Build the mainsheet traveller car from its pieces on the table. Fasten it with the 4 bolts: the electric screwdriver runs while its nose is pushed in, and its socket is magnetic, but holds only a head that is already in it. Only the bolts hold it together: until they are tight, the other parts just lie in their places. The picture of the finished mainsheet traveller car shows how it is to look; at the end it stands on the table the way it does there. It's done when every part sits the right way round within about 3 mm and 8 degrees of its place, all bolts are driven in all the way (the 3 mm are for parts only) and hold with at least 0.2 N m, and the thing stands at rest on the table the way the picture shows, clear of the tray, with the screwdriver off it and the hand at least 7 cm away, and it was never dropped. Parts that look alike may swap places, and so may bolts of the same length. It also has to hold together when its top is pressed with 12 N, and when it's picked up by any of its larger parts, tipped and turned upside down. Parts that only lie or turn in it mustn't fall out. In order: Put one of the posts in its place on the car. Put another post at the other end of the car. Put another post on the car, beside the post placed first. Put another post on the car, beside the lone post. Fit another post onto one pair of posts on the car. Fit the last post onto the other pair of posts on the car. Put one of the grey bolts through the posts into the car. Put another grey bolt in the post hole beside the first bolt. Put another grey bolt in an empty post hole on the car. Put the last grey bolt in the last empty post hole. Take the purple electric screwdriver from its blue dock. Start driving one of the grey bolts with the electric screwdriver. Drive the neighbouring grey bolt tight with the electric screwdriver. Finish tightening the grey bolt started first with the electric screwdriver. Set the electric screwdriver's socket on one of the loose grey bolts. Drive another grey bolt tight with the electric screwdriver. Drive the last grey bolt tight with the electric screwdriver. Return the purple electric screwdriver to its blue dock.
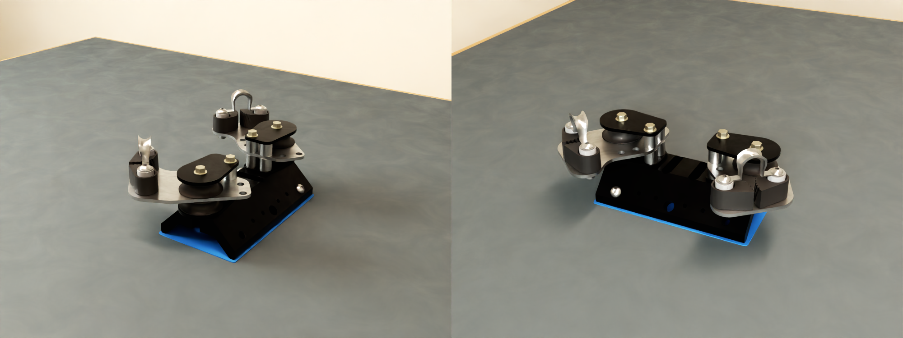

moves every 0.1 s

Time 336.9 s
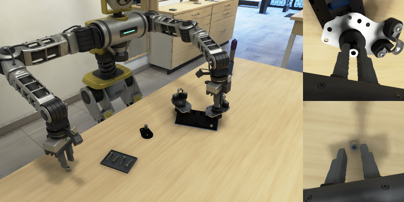C531 R425649396501600500466500406024e373573442 L569632466515598515570479569014e540569527

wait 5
L500501501
L499503503
L499504503
L499504501
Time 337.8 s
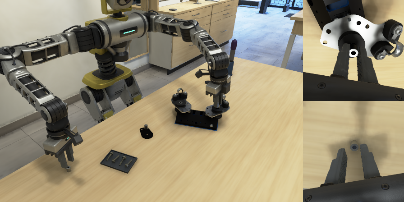C531 R425649396501600500466500406024e373573442 L569633467515598514570479569014e541569528

L500503500
L500503500
hold
L499502500
